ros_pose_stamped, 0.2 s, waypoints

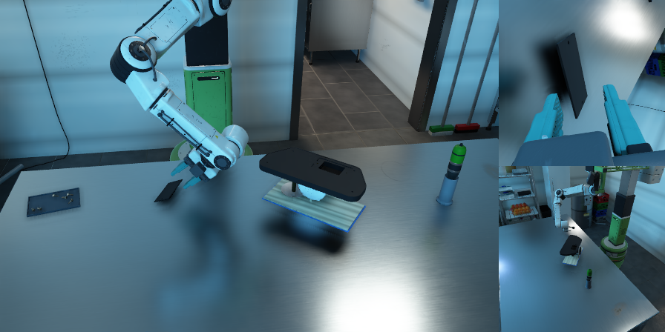R 610 -121 70, -31 -67 -68, -28 -62 73, 44. Base. Camera 1739 -76 844, -83 12 -55, 14 99 0
pose: {position: {x: 0.6103, y: -0.1214, z: 0.0700}, orientation: {x: 0.896, y: -0.194, z: -0.086, w: 0.390}}
gripper: {position: 0.0435}
base: {forward: 0.0000, left: 0.0000, turn_left: 0.000}

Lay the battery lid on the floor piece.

pose: {position: {x: 0.6071, y: -0.1311, z: 0.0607}, orientation: {x: 0.896, y: -0.194, z: -0.086, w: 0.390}}
base: {forward: 0.0000, left: -0.0002, turn_left: 0.000}
